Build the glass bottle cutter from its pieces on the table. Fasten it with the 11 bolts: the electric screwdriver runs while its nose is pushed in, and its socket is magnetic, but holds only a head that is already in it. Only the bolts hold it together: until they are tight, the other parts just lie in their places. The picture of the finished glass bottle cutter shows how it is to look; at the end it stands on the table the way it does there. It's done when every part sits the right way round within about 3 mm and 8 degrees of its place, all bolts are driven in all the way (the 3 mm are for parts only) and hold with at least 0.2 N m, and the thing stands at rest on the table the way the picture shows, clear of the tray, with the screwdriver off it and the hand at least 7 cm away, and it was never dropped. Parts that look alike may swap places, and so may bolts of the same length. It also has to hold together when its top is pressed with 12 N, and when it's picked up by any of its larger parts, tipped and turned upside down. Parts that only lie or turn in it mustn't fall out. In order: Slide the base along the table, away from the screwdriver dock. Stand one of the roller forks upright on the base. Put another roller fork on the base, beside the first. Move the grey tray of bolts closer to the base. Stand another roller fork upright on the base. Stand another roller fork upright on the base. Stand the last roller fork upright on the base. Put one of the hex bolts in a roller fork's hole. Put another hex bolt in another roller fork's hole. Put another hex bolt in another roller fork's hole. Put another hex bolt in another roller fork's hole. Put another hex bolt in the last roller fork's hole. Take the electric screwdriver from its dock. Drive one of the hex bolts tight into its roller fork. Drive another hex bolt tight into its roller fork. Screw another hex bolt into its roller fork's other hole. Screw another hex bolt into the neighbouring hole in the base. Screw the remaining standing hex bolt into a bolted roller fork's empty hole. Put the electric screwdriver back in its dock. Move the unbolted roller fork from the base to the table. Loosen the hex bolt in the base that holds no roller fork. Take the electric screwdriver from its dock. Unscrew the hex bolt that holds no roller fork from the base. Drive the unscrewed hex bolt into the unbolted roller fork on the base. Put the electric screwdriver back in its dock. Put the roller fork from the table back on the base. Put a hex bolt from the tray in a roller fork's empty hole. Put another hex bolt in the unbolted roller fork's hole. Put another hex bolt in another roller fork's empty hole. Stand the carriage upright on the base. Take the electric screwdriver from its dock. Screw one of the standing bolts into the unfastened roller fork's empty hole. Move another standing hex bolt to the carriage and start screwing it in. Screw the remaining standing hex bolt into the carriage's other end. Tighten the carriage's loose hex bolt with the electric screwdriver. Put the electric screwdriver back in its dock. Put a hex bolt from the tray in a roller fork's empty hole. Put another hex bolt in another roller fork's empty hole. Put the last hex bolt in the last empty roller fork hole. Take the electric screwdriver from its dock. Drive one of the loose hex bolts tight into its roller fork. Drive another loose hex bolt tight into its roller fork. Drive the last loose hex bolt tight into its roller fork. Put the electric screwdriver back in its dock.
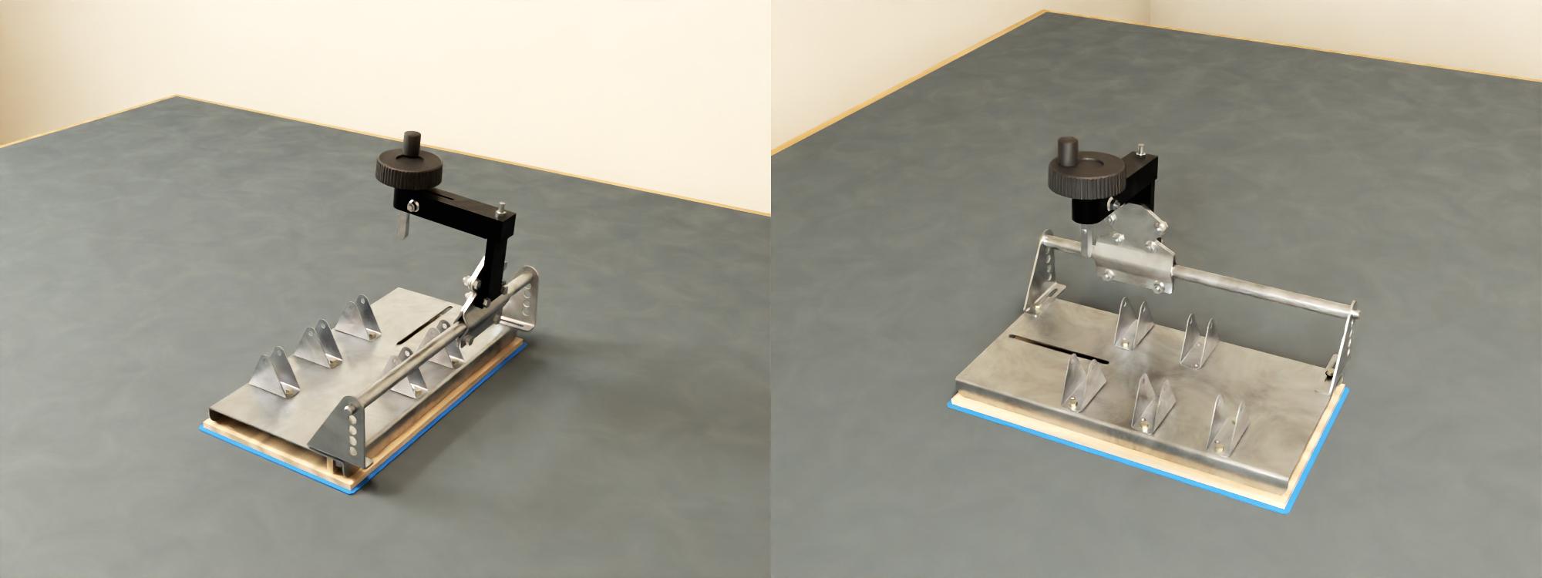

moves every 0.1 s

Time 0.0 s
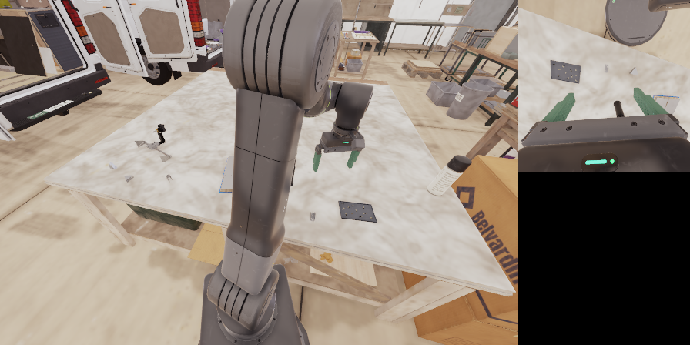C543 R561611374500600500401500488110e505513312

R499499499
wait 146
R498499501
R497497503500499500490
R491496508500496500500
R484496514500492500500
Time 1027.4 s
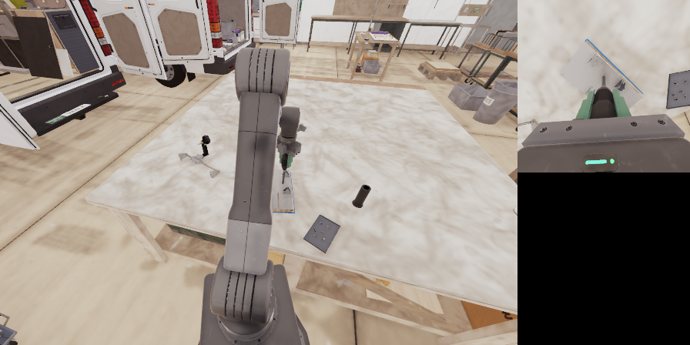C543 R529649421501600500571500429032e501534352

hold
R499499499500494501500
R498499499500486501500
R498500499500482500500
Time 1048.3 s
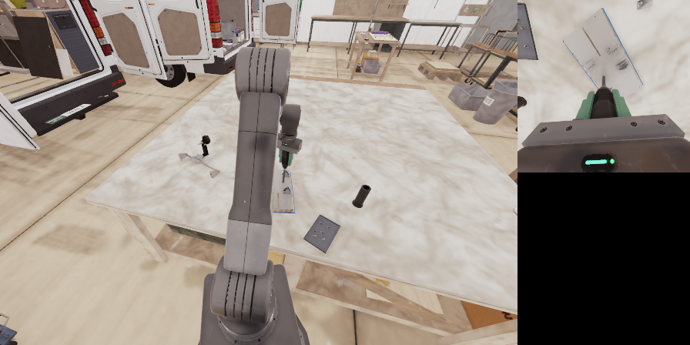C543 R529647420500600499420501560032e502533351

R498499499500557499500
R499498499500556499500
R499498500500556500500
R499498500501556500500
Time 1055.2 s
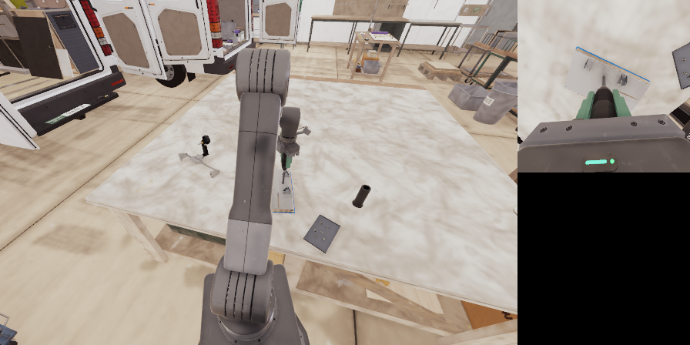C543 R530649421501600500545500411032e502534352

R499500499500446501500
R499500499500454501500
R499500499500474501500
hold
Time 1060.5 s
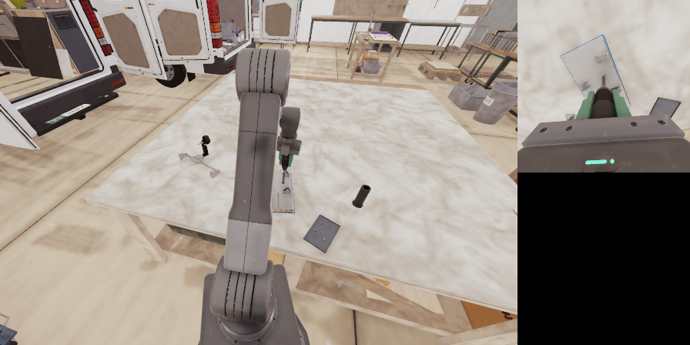C543 R530649421501600500593500463032e502534352

R499498499
R499496500
R499495500
R499493499
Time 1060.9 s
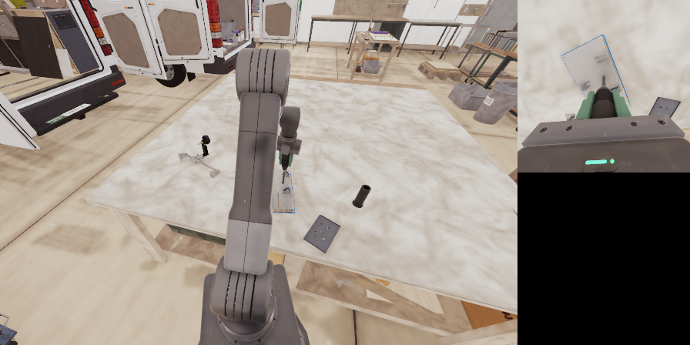C543 R529648421500600500593500463032e502534352

R499493499
R500494499500505500500
R500496499500525499500
R500496498500545499500
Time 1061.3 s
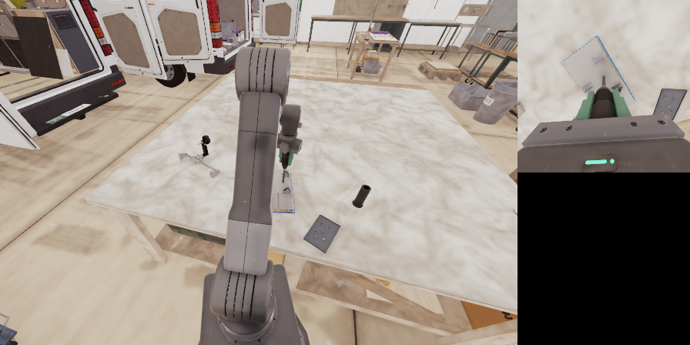C543 R530647421500600500586500449032e501533351

R500497498500554500500
R500498498500556500500
R500499498500556500500
R500499497500556499500
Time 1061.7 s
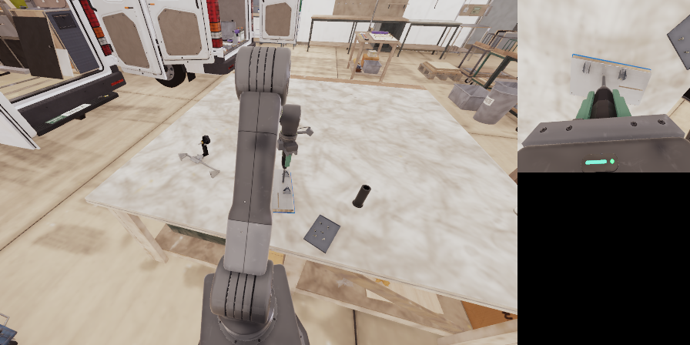C543 R530647420501600500512500401032e502533351

R499499497500556499500
R499498498500556500500
R499498498500556500500
R499498498500557500500
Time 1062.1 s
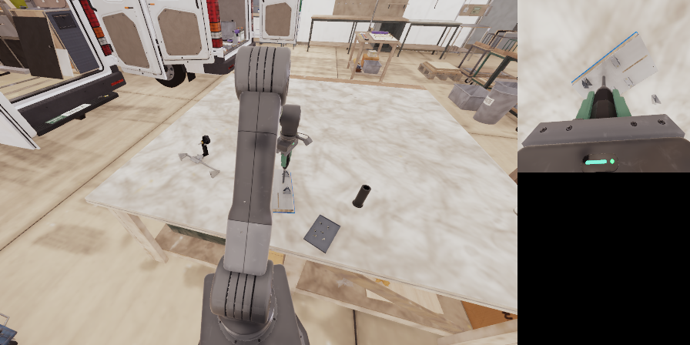C543 R530647420501600499435500424032e501533351

R499498498500557500500
R500498498500556500500
R500499498500556500500
R499499498500556500500
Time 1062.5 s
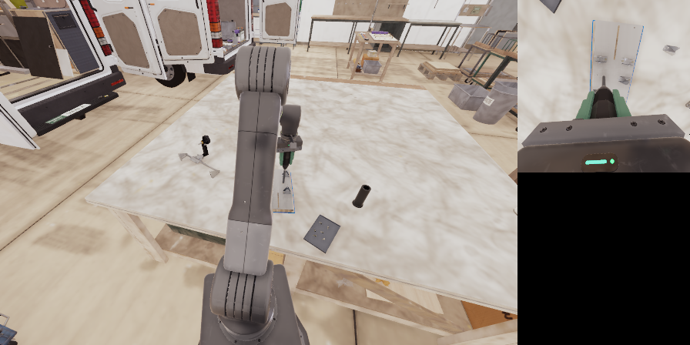C543 R530647419500600499400500497032e502533351

R499499499500556500500
R499498499500556500500
R499498499500557500500
R499498499500557500500
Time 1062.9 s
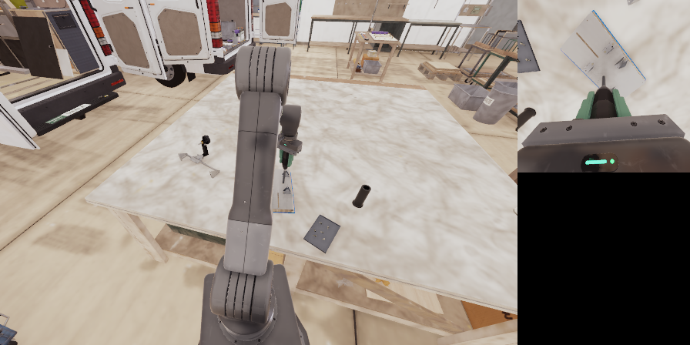C543 R529647419500600499431500572032e502533351

R500498499500556500500
R500498498500556500500
R499498498500556500500
R498498499500556499500
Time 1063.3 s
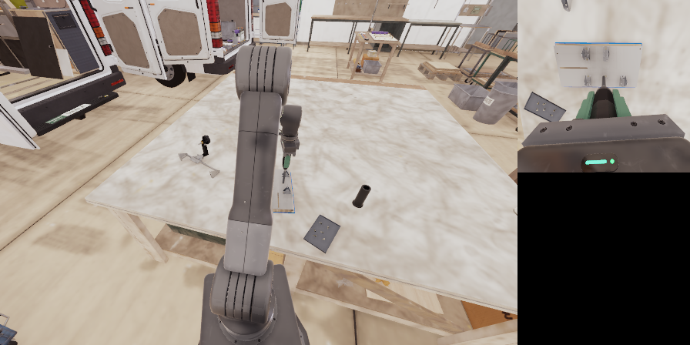C543 R529647419499600500506501600032e502532350

R499498499500557499500
R500498499500557500500
R500498499500556500500
R500498499500556500500
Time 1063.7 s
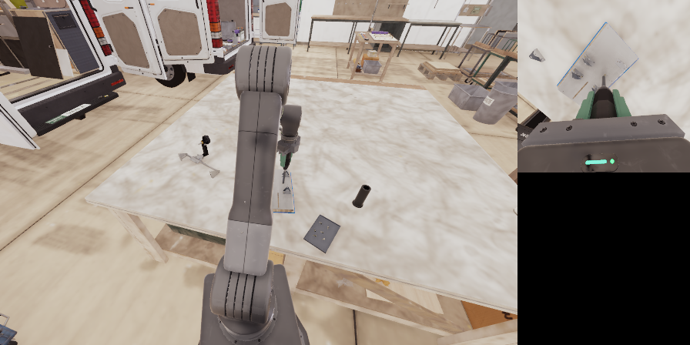C543 R529646419499600500571501570032e502532350

R500498499500556499500
R500498498500551499500
R499498499500531500500
R499498499500511500500
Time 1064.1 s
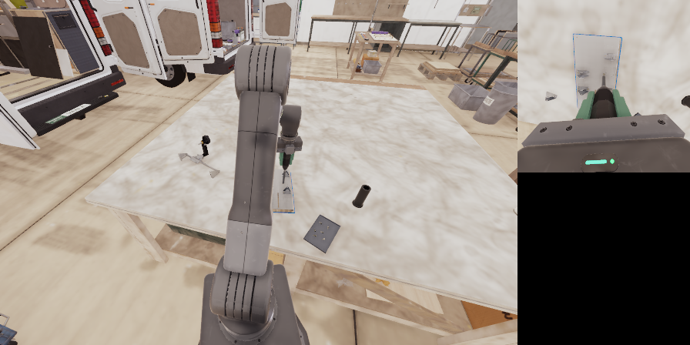C543 R529646419500600500600500509032e502532350

hold
hold
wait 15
R499500503
R499501506
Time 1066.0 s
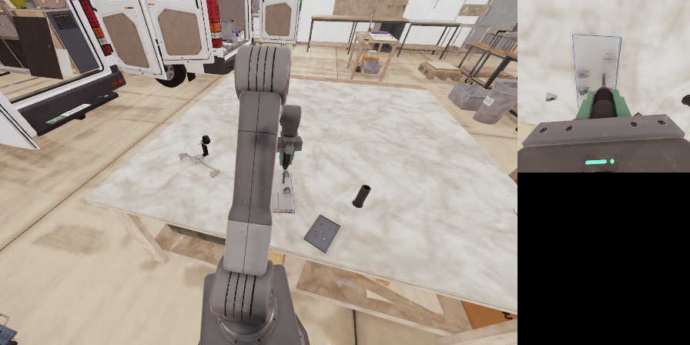C543 R529647420500600500600500509032e502532351

R499501505500501500500
R499501501501500500500
R499500499501495500500
R500500498500489500500
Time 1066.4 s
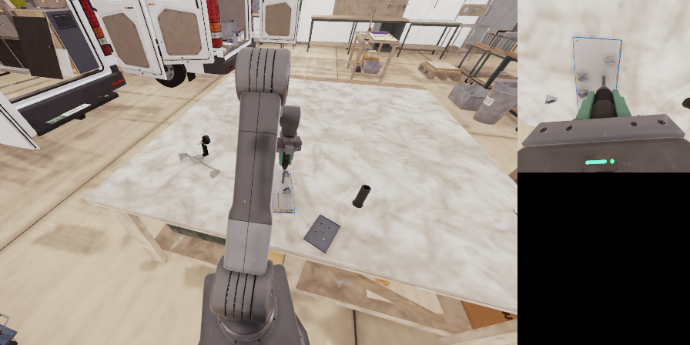C543 R529648421500600501599500511032e502533352

R500500499500483500500
R500500500500479500500
R499498499500476500500
R499498498500474500500
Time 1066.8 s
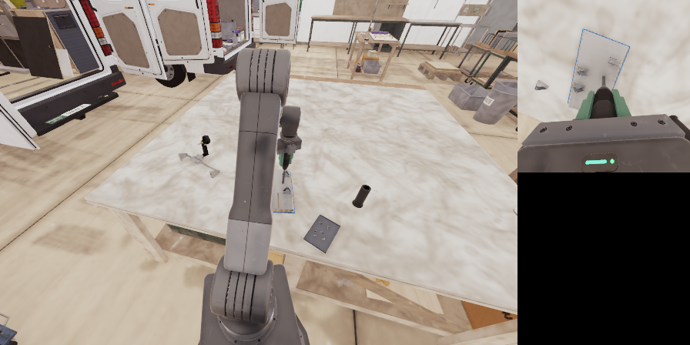C543 R529648421500600500592500540032e502534352

R499498497500474500500
R500499498500475500500
R501499499500475500500
R501499499500474500500
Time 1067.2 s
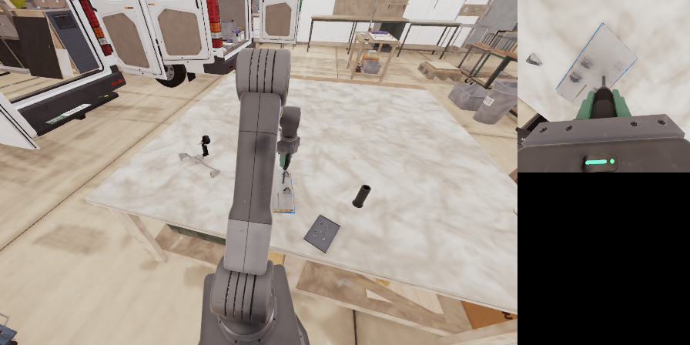C543 R529648421500600500570500571032e502534352

R500498499500474500500
R499499499500474500500
R499499499500474500500
R498499499500475500500
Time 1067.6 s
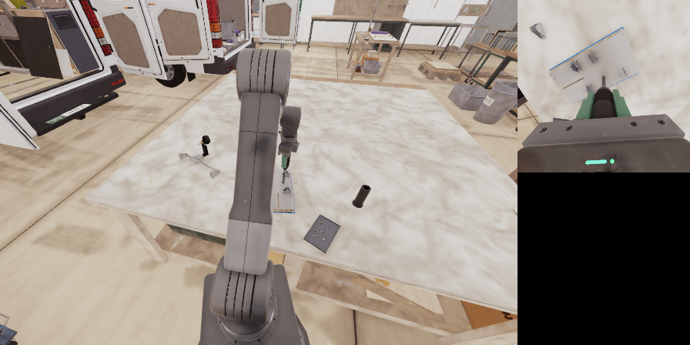C543 R529648421499600499538501593032e502534352

R498499498500475500500
R499499497500474500500
R500499497500474501500
R500499498500475501500
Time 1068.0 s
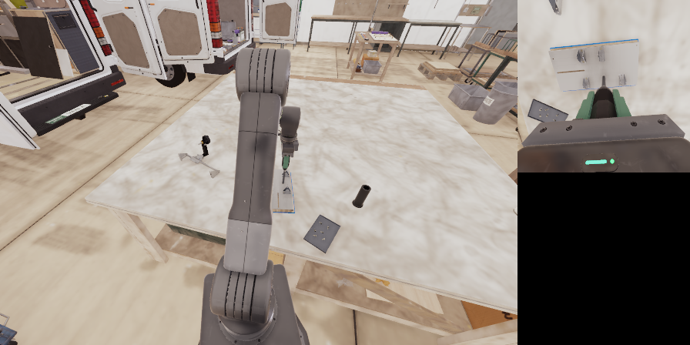C543 R529648420500600500505500600032e502534352

R500499499499475500500
R499499499499473500500
R499499499500463500500
R499499499500453500500
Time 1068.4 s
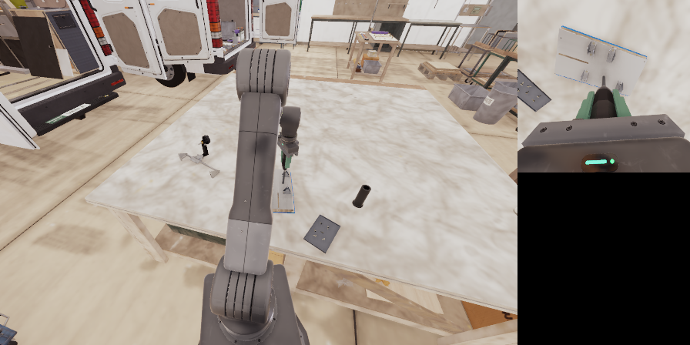C543 R529649420500600499458501591032e502534352

R500499499500448500500
R500499499500446501500
R500499499500446501500
R500499499500446500500
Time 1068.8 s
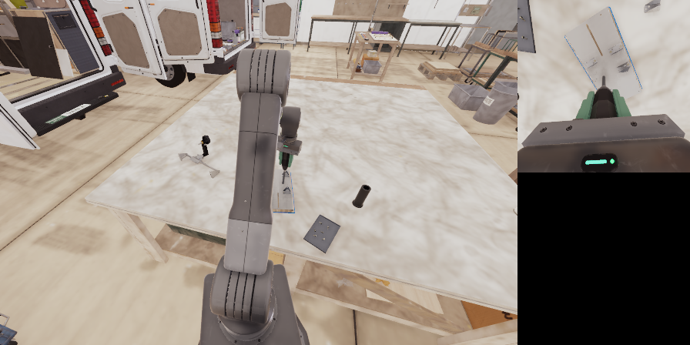C543 R530649420500600499406500534032e502534353

R500499499500446500500
R500499499500446500500
R500499499500445500500
R500499499500445500500
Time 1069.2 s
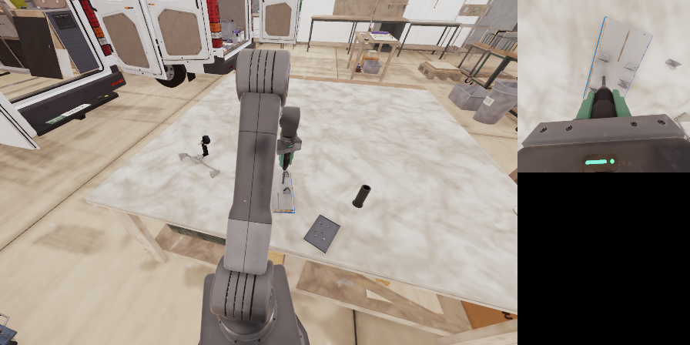C543 R530649420501600498410500456032e502534353

R500499499500446500500
R500499499500446500500
R500499499500446500500
R500499499500446500500
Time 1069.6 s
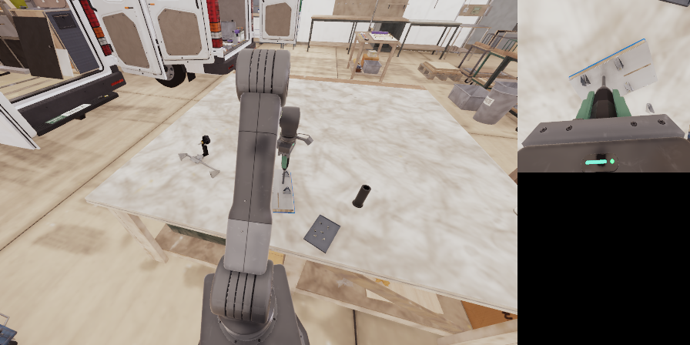C543 R530649421501600499469499405032e502534353

R500499499500446500500
R500499499500446500500
R500499499500446500500
R499499499500445500500
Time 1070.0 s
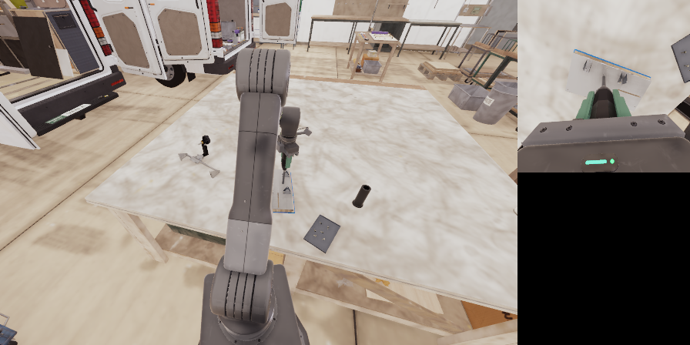C543 R530649421501600500546500411032e502534352

R499499500500445500500
R500499500500448500500
R500499499500466500500
R500499499
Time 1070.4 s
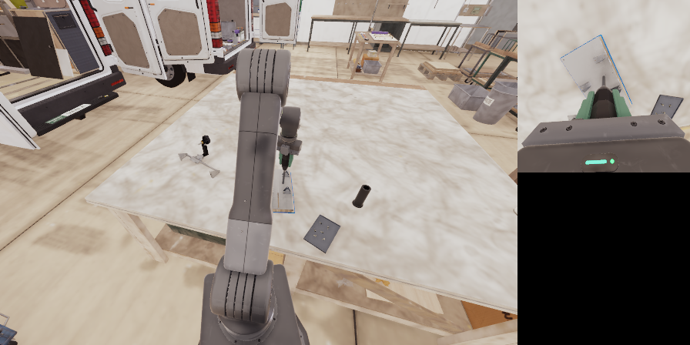C543 R530649421500600500591500458032e502534352

R500499499500498500500
hold
hold
hold
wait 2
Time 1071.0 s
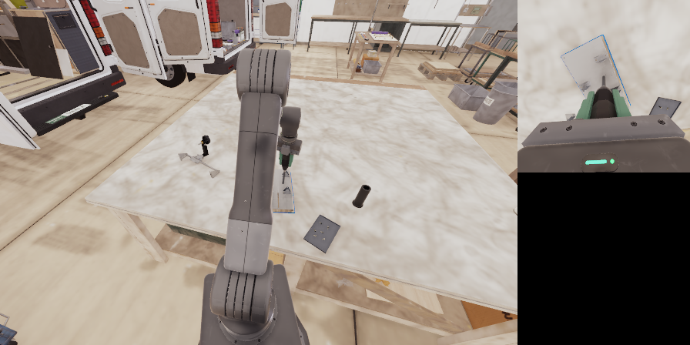C543 R530649421500600500593500463032e502534352

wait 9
R500498499
R500497499
R500495499
R500494499
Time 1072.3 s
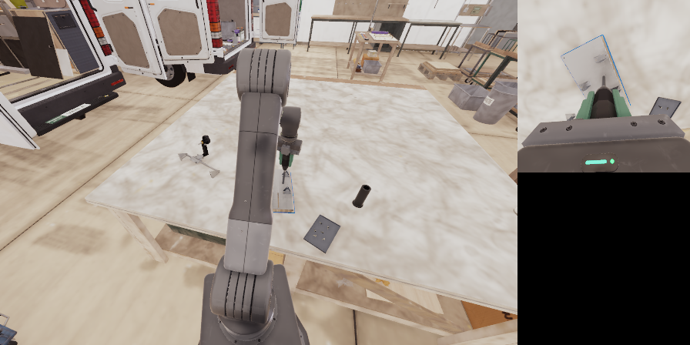C543 R530649421500600500593500463032e502534352

R500494499
R499495499
R499495499500508500500
R499496499500529499500
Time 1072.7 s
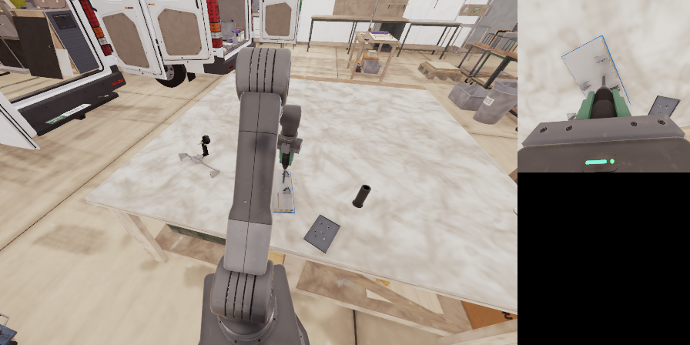C543 R530647421500600500591500459032e502533351

R500497498500548499500
R500498498500555500500
R500498498500556500500
R499498498500556499500
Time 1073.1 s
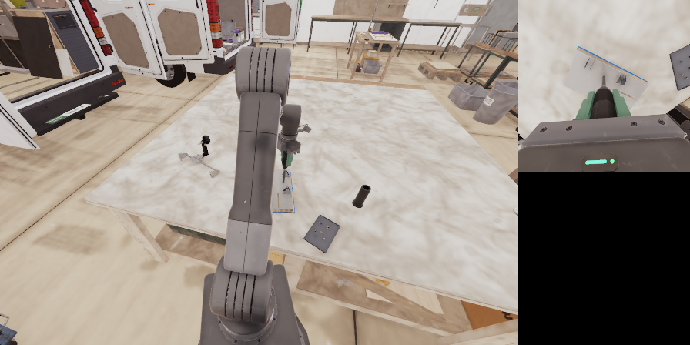C543 R530646420501600500538500407032e502533351

R499498497500556499500
R499498497500556500500
R500498497500556500500
R499498498500557500500
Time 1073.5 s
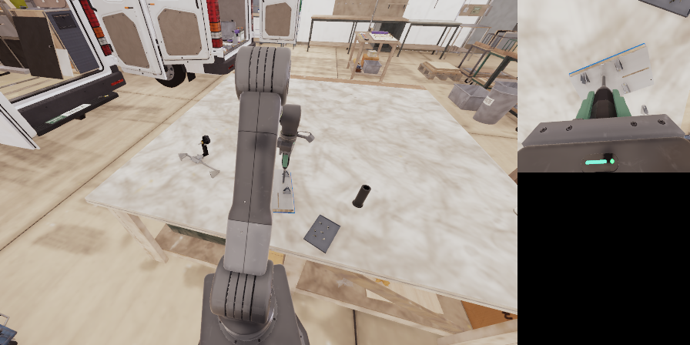C543 R530646420501600499458500409032e502533351

R499498498499557500500
R499498498499556500500
R499498498500556500500
R498498498500556499500
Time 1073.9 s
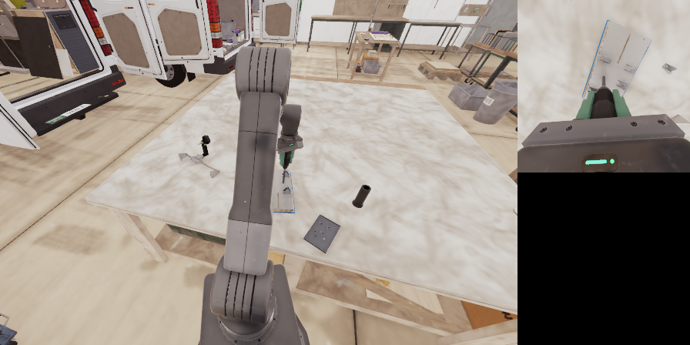C543 R530646419500600498404499471032e502533351

R498499499500556499500
R499499499500556500500
R500498499500557500500
R500498499500557500500
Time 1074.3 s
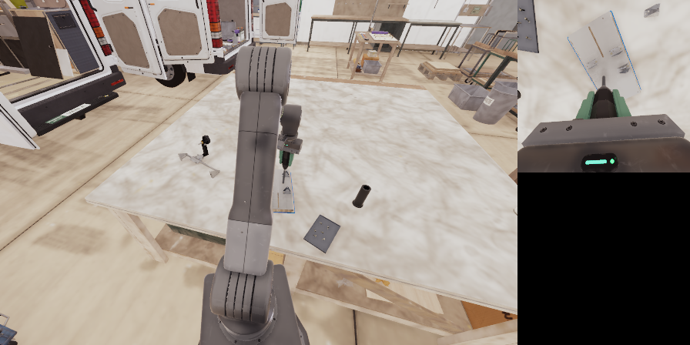C543 R530646419499600499409500541032e502533351

R499498499500556500500
R499498499500556500500
R500498499500556499500
R500498500500556499500
